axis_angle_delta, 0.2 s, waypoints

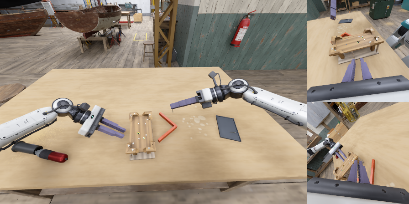R 521 -113 900, 15 86 -48, 55 -48 -69, 6. L 441 140 804, -7 -76 -65, -100 9 0, 20. Base. Camera 153 -3 1275, 73 -2 -68, -3 -100 0

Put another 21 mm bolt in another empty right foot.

right position: 0.2 2.1 0.2; rotation: 0.25 -0.89 0.39 9.1; gripper: 0.0
left position: 0.0 0.0 0.0
base: 0.0 0.0 0.0
